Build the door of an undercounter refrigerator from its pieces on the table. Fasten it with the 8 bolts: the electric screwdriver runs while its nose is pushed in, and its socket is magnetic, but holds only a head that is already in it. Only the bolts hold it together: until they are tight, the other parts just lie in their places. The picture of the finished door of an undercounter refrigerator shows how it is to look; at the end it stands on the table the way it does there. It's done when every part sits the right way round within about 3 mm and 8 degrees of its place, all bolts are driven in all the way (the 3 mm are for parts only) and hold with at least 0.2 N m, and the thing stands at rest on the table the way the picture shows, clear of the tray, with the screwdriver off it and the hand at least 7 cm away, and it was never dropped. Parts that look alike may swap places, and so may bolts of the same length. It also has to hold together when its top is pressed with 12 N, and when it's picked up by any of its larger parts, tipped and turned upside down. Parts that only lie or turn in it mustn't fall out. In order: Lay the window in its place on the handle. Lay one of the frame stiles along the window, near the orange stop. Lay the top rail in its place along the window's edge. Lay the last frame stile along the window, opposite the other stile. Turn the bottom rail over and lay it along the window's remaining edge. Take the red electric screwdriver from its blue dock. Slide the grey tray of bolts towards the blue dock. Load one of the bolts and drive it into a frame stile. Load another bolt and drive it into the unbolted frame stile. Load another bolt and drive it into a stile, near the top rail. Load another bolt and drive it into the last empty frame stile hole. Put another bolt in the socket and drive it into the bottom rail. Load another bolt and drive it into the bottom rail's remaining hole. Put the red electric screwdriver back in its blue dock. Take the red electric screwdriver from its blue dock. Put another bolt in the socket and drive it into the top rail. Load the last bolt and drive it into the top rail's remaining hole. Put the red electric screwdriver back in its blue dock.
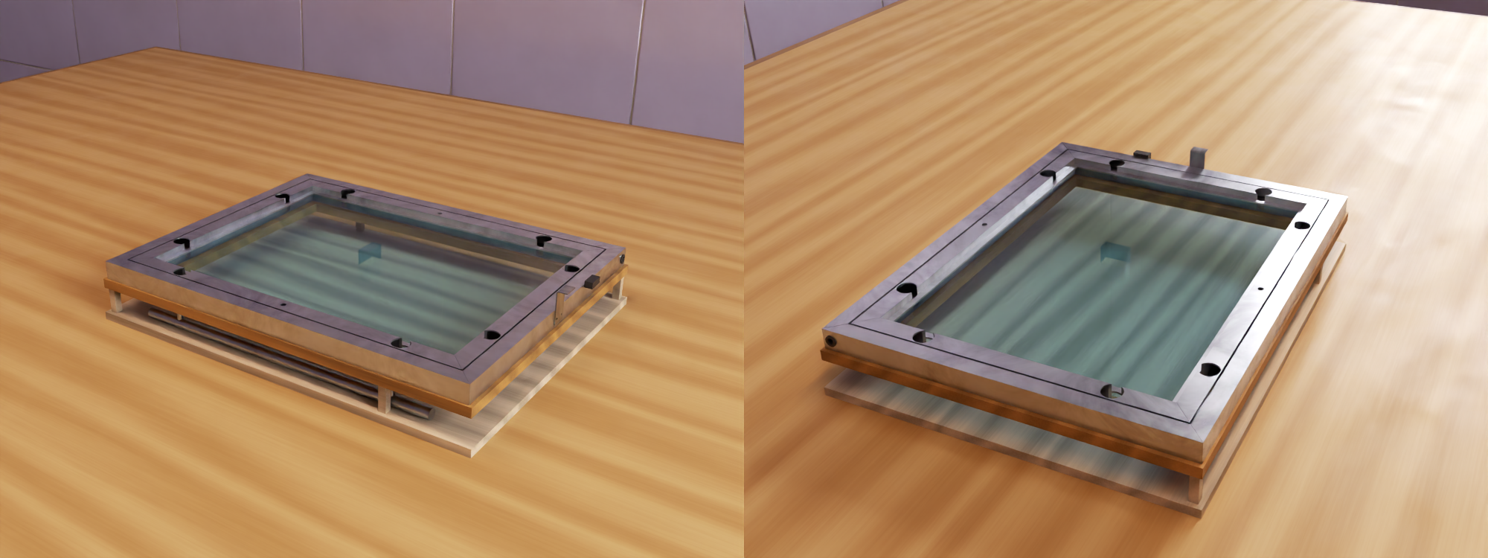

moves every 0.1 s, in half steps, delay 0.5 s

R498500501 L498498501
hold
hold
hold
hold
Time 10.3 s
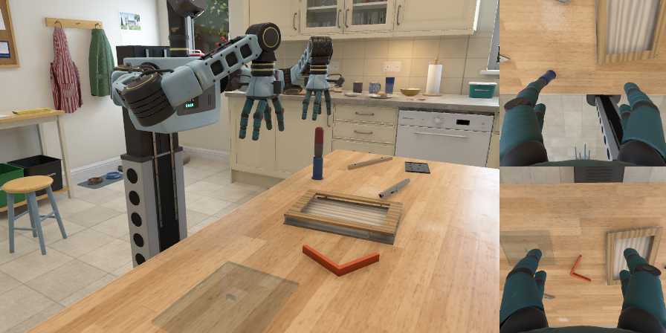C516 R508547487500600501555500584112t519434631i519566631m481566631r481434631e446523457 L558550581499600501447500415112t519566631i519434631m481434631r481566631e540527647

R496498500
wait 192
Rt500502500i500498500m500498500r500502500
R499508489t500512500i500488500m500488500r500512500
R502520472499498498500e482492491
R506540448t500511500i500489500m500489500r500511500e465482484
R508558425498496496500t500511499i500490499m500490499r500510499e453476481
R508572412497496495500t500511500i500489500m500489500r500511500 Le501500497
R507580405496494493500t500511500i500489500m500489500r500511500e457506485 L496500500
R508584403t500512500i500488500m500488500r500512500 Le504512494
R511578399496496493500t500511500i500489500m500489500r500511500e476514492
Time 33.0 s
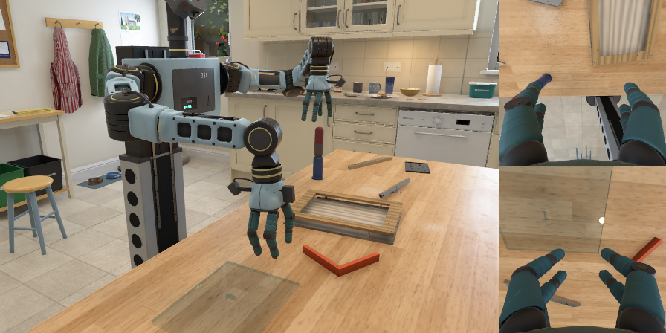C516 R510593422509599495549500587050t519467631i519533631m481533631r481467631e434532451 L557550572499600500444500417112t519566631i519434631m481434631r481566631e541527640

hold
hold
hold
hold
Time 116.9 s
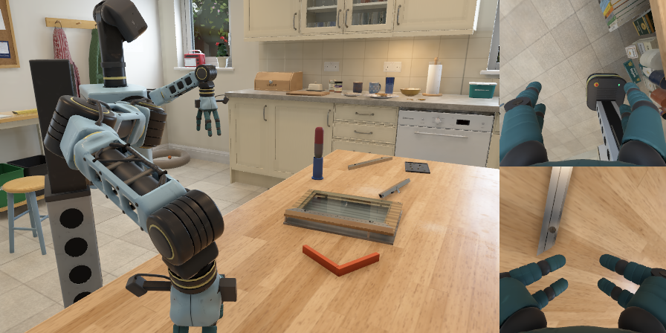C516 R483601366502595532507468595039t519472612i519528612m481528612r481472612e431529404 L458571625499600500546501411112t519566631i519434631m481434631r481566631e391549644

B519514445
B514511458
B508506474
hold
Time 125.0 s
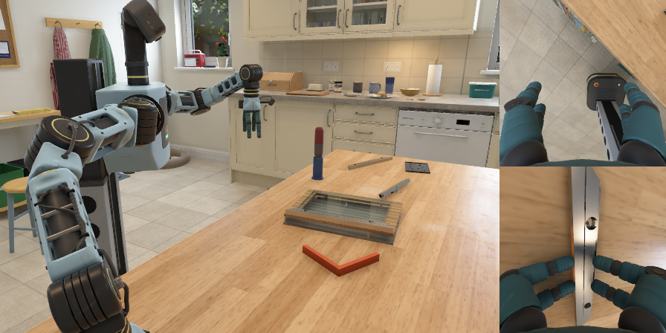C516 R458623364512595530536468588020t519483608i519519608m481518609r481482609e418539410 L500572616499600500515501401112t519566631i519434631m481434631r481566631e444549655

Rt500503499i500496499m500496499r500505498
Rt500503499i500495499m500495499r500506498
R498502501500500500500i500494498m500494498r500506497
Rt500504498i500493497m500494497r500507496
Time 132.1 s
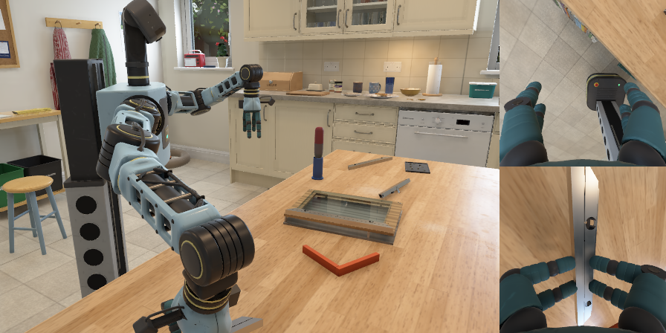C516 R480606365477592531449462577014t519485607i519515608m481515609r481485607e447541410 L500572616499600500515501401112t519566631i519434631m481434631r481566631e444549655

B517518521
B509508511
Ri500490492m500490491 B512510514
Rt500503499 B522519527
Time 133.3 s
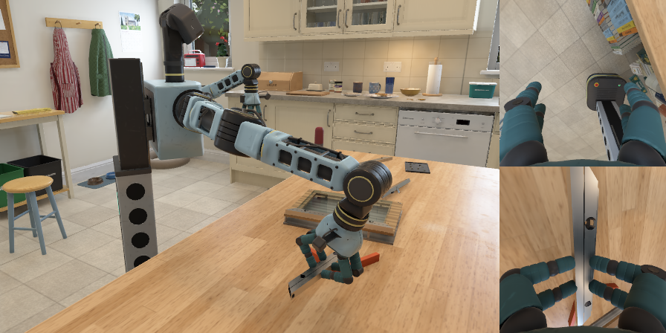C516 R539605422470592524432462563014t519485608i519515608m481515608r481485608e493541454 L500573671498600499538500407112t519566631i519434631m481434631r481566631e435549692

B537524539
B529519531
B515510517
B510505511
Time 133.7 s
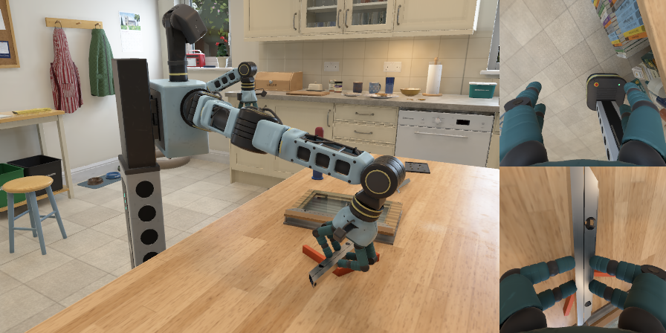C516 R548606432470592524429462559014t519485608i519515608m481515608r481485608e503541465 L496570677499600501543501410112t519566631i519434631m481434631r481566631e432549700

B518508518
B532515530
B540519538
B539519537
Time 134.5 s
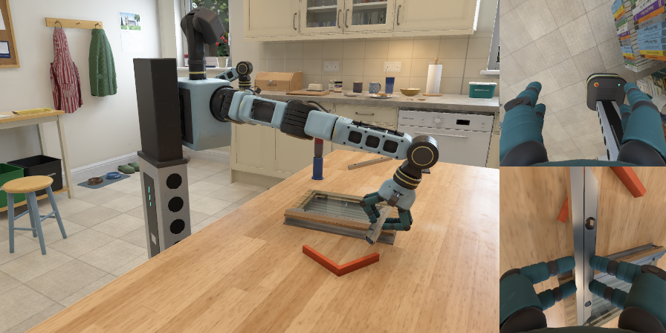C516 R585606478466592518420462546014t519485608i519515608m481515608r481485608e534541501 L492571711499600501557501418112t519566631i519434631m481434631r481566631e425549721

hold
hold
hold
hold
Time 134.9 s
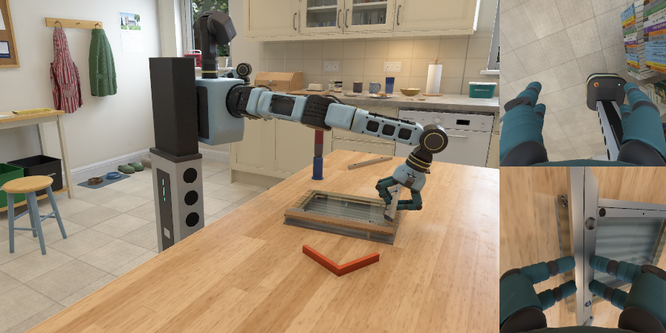C516 R599605499465592515417462541014t519485608i519515608m481515608r481485608e548541521 L491572726499600499562500422112t519566631i519434631m481434631r481566631e422549731

hold
hold
hold
Rm500490491
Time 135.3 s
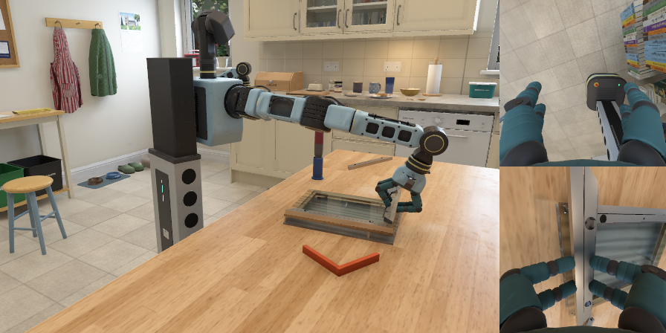C516 R598606498465592515417462541014t519485608i519515608m481515608r481485608e548541520 L491572725499600500562501422112t519566631i519434631m481434631r481566631e422549731

hold
hold
hold
hold
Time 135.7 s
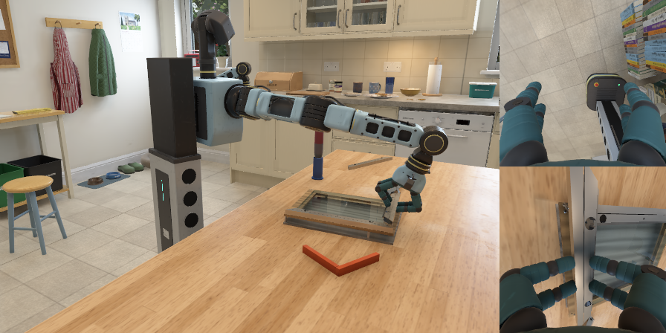C516 R598606498465592515417462541014t519485608i519515608m481515608r481485608e548541520 L491572725499600500562501422112t519566631i519434631m481434631r481566631e422549731

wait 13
Rr500506498
hold
hold
hold
Rr500506497
hold
hold
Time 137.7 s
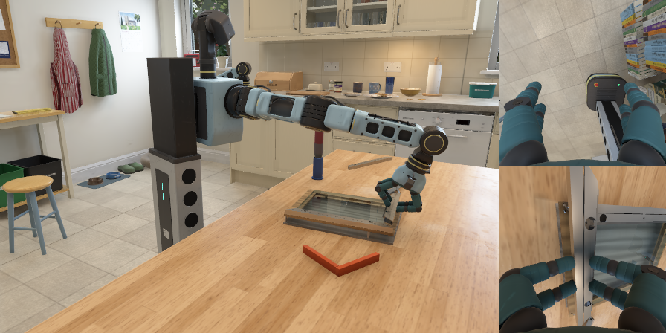C516 R598606498465592515417462541014t519485608i519515608m481515608r481485608e548541520 L491572725499600500562501422112t519566631i519434631m481434631r481566631e422549731

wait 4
R500500504
R504502509i500491493
R513506518501502502500
R520510528503502501500
R526514534503502501500
R523518533503502501500
R514520524
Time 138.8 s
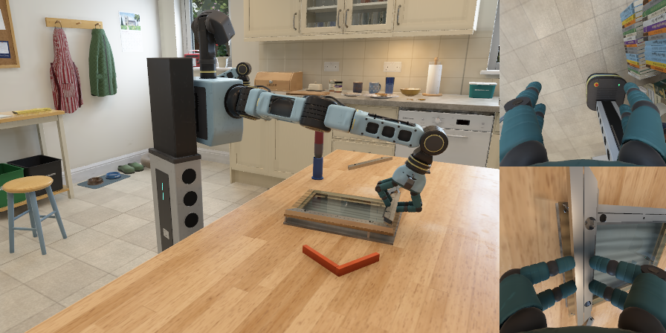C516 R598606498465592515417462541014t519485608i519515608m481515608r481485608e548541521 L491572725499600500562501422112t519566631i519434631m481434631r481566631e422549731

R505522515
R501518506
R498514501
hold
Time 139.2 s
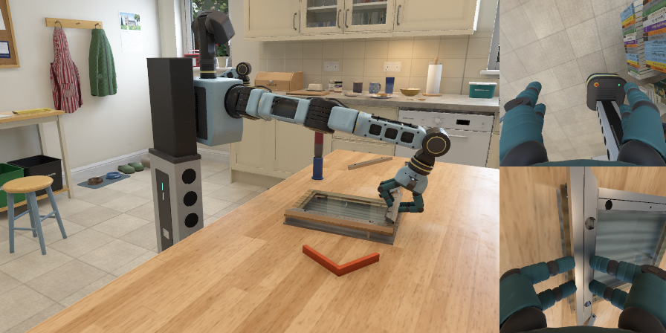C516 R602608502464592517418461541014t519485608i519515608m481515608r481485608e552544525 L491572725499600500562501422112t519566631i519434631m481434631r481566631e422549731

hold
hold
hold
hold
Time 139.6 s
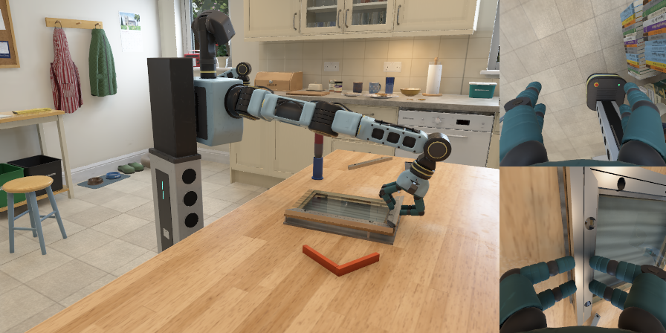C516 R604612505464592518418460541014t519485608i519515608m481515608r481485608e556547530 L491572725499600500562501422112t519566631i519434631m481434631r481566631e422549731

hold
Rm500490490
hold
hold
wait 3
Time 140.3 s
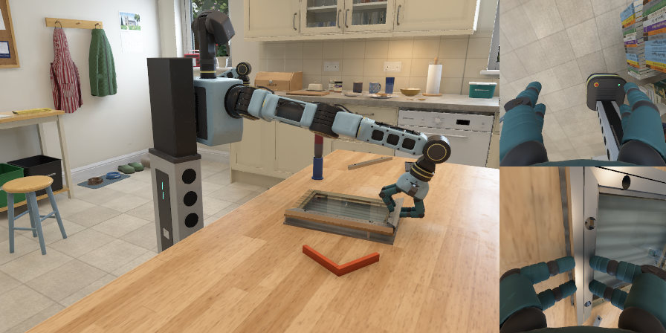C516 R604613505464592518418460541014t519485608i519515608m481515608r481485608e557548532 L491572725499600500562501422112t519566631i519434631m481434631r481566631e422549731

hold
hold
Rm500490491
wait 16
R496498500499500498500
R494498501
R494500501
R494502501501500497500
R495502503
R495502503
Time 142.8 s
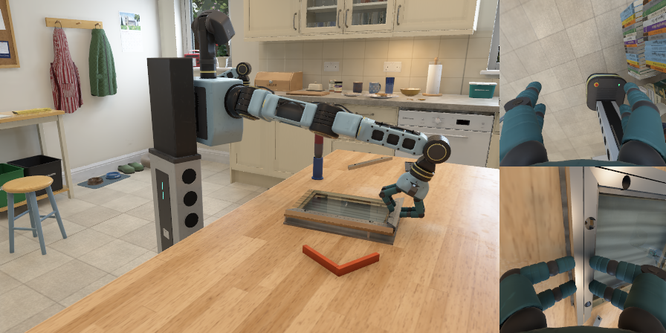C516 R604613505464592518418460541014t519485608i519515608m481515608r481485608e557548532 L491572725499600500562501422112t519566631i519434631m481434631r481566631e422549731

hold
R495500503
hold
R495500503
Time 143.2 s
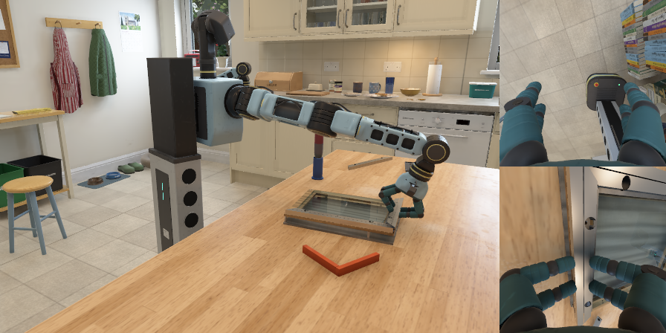C516 R604613505465592517418461541014t519485608i519515608m481515608r481485608e554546528 L491572725499600500562501422112t519566631i519434631m481434631r481566631e422549731

R494500501
hold
R495498503
Rt500507496i500492496m500492496r500510494
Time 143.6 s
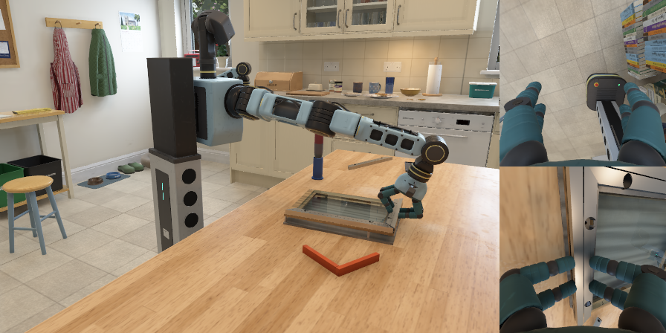C516 R603614506465592517418461541014t519485608i519515608m481515608r481485608e553546526 L491572725499600500562501422112t519566631i519434631m481434631r481566631e422549731

R496502502r500510493
R498502501
Ri500491495m500491495
R499500498t500505497i500490494m500490494r500509495
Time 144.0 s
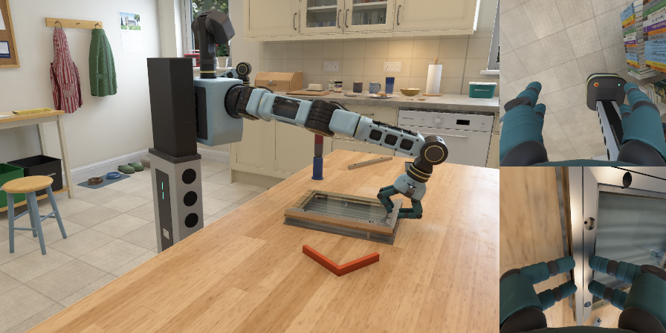C516 R603614506465592517418461542014t519484608i519514607m481514607r481485608e552545525 L491572725499600500562501422112t519566631i519434631m481434631r481566631e422549731

R497500499i500490493m500490493
hold
hold
hold
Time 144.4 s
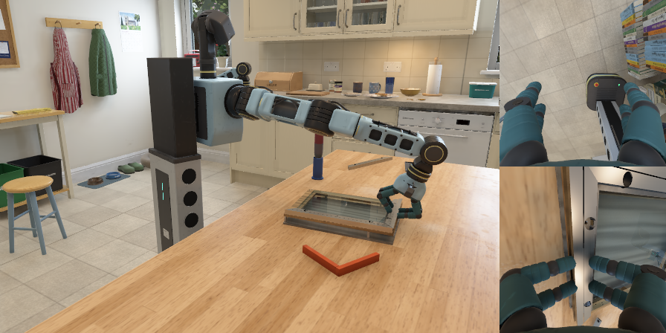C516 R603614506465592517418461542013t519486607i519515608m481515608r481486607e552545525 L491572725499600500562501422112t519566631i519434631m481434631r481566631e422549731

Rt500503498
Rm500489492r500508495
hold
hold
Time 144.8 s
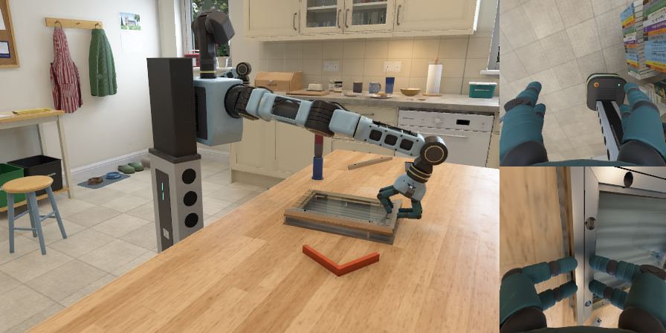C516 R603614506465592518418461541012t519487607i519515609m481515609r481486607e553545526 L491572725499600500562501422112t519566631i519434631m481434631r481566631e422549731

Ri500490492
hold
Rt500503499
hold
hold
Rr500508496
hold
Ri500489492
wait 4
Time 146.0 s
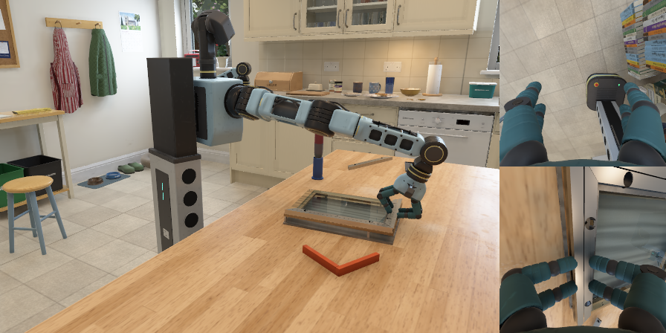C516 R603614506465592517418461541012t519487607i519515609m481515609r481486607e552545525 L491572725499600500562501422112t519566631i519434631m481434631r481566631e422549731

hold
Rm500489492
Rm500489491
hold
Rt500503499
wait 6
Ri500490491
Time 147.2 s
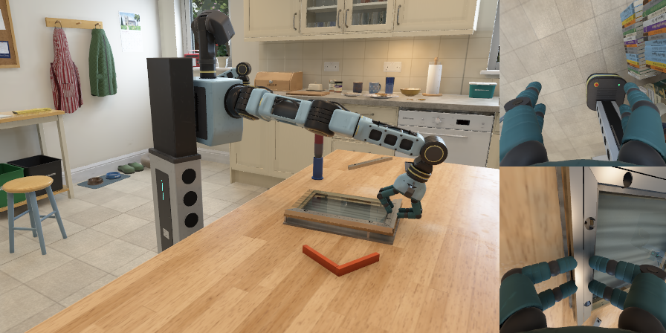C516 R603614506465592517418461542012t519486608i519515609m481515608r481485608e552545525 L491572725499600500562501422112t519566631i519434631m481434631r481566631e422549731

hold
R498498501
Rt500502499i500493494m500493494r500505497
Rt500501500i500498499m500498499r500501499
R498498501t500499500i500502501m500502501r500499500
Rt500496500i500504501m500504501r500496500
Rt500494500i500506500m500506500r500494500
Rt500494501i500506500m500506500r500495501
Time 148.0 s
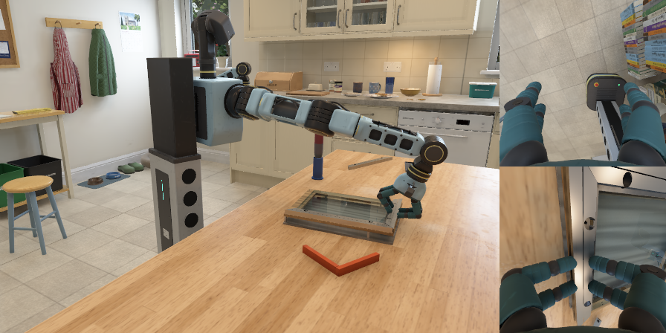C516 R603614506465592517418461542012t519486608i519514608m481514608r481485608e552545525 L491572725499600500562501422112t519566631i519434631m481434631r481566631e422549731

Ri500504500m500504500
Rr500498501
hold
R497496499
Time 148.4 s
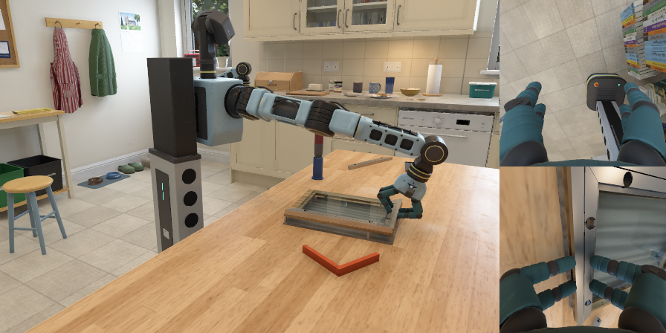C516 R603614506465592517418461541017t519484608i519517609m481517609r481483608e552545525 L491572725499600500562501422112t519566631i519434631m481434631r481566631e422549731

hold
R496494500
hold
R496496502
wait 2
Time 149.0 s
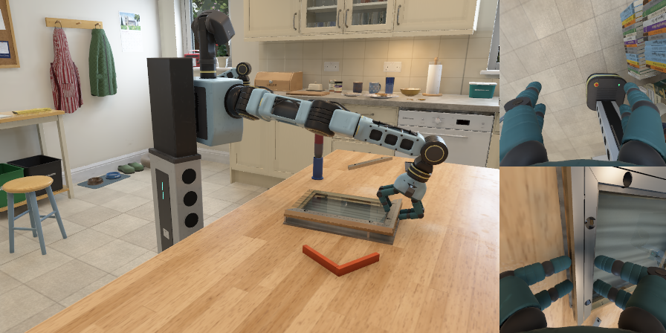C516 R603614506465592517418461541026t519479609i519521609m481521609r481479609e552545525 L491572725499600500562501422112t519566631i519434631m481434631r481566631e422549731

hold
hold
hold
hold
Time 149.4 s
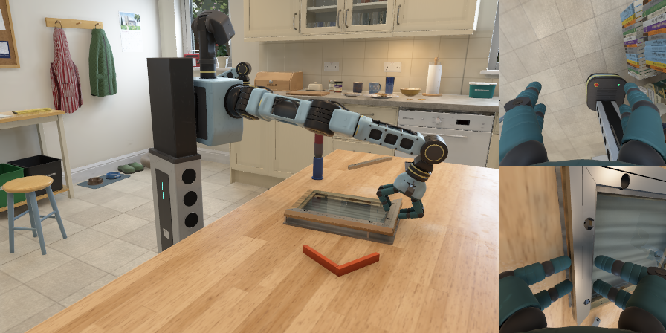C516 R603613506465592517418461541026t519479609i519521609m481521609r481479609e552545525 L491572725499600500562501422112t519566631i519434631m481434631r481566631e422549731

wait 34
R502488499
R509472496
R514452497t500495502i500505502m500505502r500495502
R515436504498500496500
R509438518499498494500
R493452539498496487500
R475468559499494485500t500499500
R463478574498494483500
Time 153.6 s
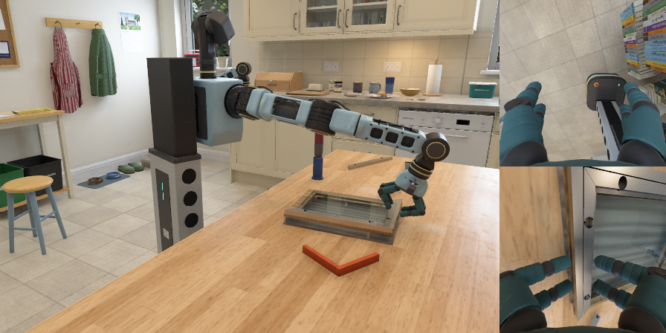C516 R604611505465592518418461541026t519479609i519521609m481521609r481479609e553545526 L491572725499600500562501422112t519566631i519434631m481434631r481566631e422549731

R454480596498492479500
R446480613498490474500e408478445
R442480627499488471500
R440482627501490470500
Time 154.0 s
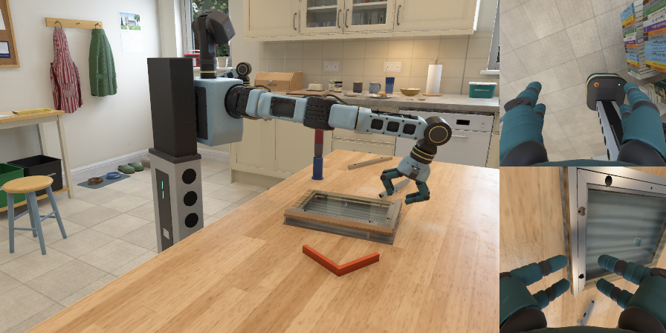C516 R606602509470594516415466541035t519474611i519526611m481526611r481474611e550541522 L491572725499600500562501422112t519566631i519434631m481434631r481566631e422549731

R441486625501490470500
R445488616501490475500
R454488594501492479500e471498490
R467490565502494486500
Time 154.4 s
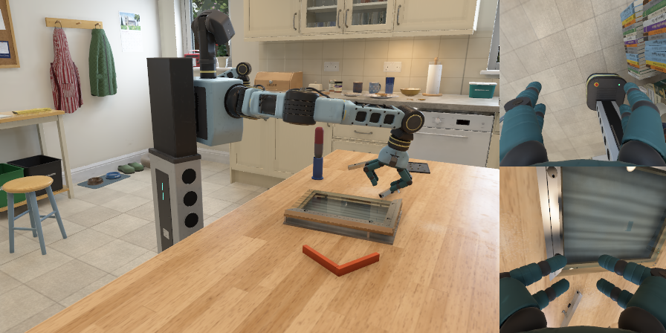C516 R599598525482598511409479537036t519474611i519526611m481526611r481474611e534535510 L491572725499600500562501422112t519566631i519434631m481434631r481566631e422549731

R482494536
hold
hold
hold
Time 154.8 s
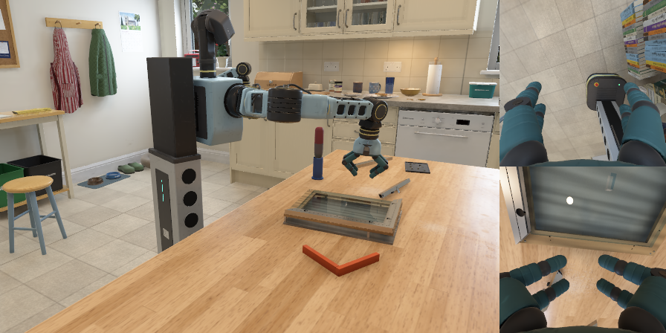C516 R590596545498600509405495531036t519474611i519526611m481526611r481474611e523533506 L491572725499600500562501422112t519566631i519434631m481434631r481566631e422548731

hold
hold
B499500495
B498499481
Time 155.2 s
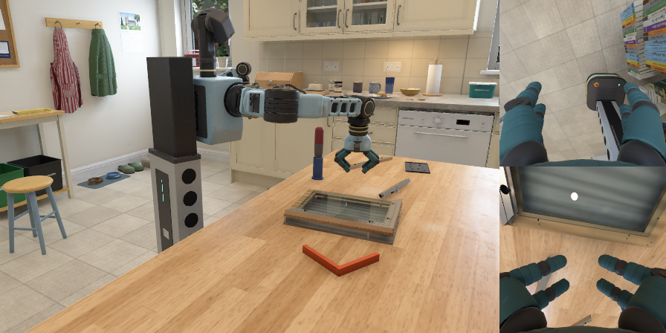C516 R587595552503599510404500529036t519474611i519526611m481526611r481474611e520533505 L491572725499600500562501422112t519566631i519434631m481434631r481566631e422548731

B496498463
B494497451
B494497450
B495497459
B497499477
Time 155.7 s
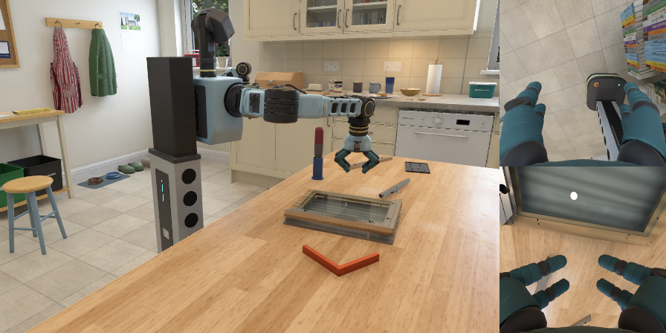C516 R587595551503599510405500530036t519474611i519526611m481526611r481474611e520533504 L491572725499600500562501422112t519566631i519434631m481434631r481566631e422548731

R498498505
hold
hold
hold
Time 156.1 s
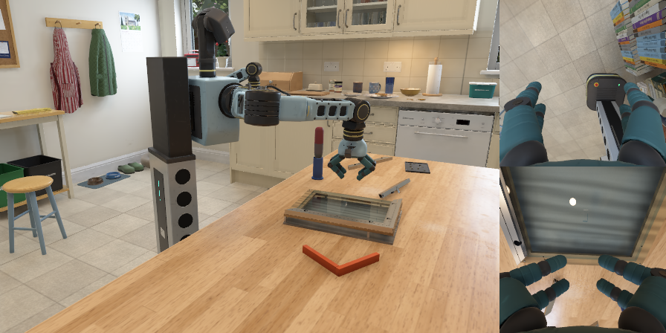C516 R578595532504599510409499542036t519474611i519526611m481526611r481474611e505533494 L505572716499600500552501414112t519566631i519434631m481434631r481566631e437548731

hold
hold
hold
hold
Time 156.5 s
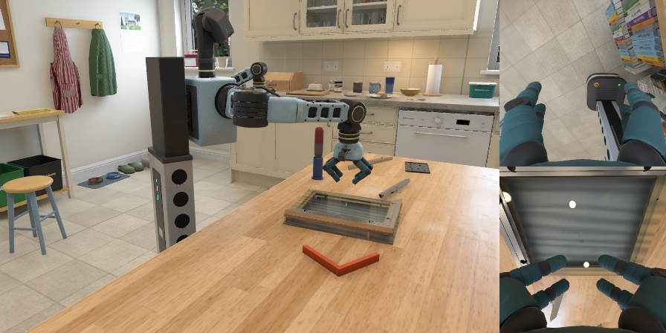C516 R574595527504599510411500545036t519474611i519526611m481526611r481474611e500533492 L509572714499600500548501412112t519566631i519434631m481434631r481566631e442548731

hold
hold
hold
hold
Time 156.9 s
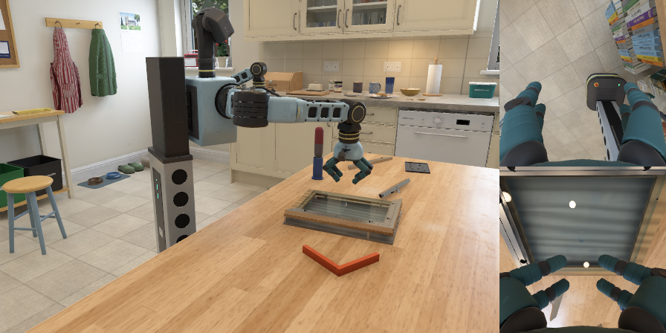C516 R574595527504599510411499545036t519474611i519526611m481526611r481474611e500533492 L509572714499600500548501412112t519566631i519434631m481434631r481566631e442548731

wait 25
Ri500500499m500500499r500500499
R500512500t500503498i500497498m500497498r500502498
R500532500
R502552499t500503499i500496499m500496499r500503499
R502566499t500505500i500496500m500495500r500504500
R500566500i500495500r500505500
R497556499t500502499i500497499m500498499r500503499
R496544500t500504497i500492496m500493496r500507496
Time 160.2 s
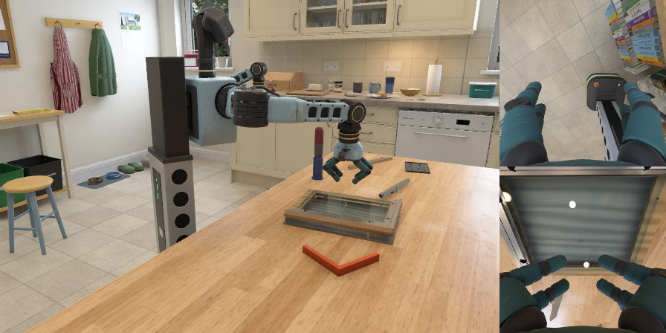C516 R574596527504599510411500545035t519474610i519526610m481526610r481474610e501533492 L509572714499600500548501412112t519566631i519434631m481434631r481566631e442548731

R497536499t500501500i500499500m500499500r500501500
R497526499
hold
Rr500499501
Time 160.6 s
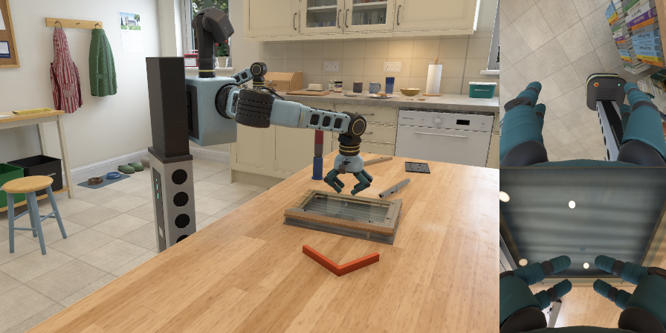C516 R575606527504599510411499545026t519479609i519521609m481521609r481478609e503533492 L509572714499600500548501412112t519566631i519434631m481434631r481566631e442548731

hold
Rt500501501i500500501m500499500r500501500
Rt500504501i500496501m500495500r500505500
hold
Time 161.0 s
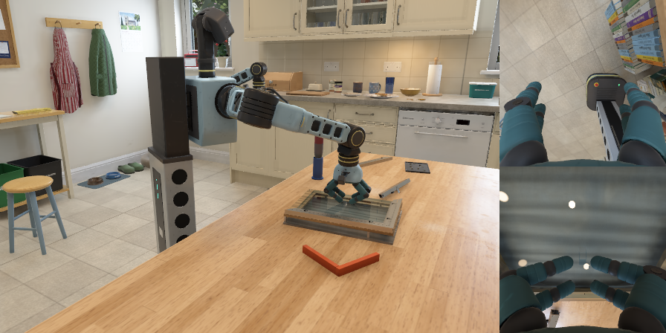C516 R575613527504599510411499545020t519481609i519517608m481518608r481482608e505533492 L509572714499600500548501412112t519566631i519434631m481434631r481566631e442548731

R497502499500500500500t500505500i500495500m500495500r500505500
Rt500505500i500495500m500495500r500505500
Rt500505500i500495500m500495500r500505500
Rt500504501i500496501m500495500r500505500
Rt500499501i500496501m500495500r500505500
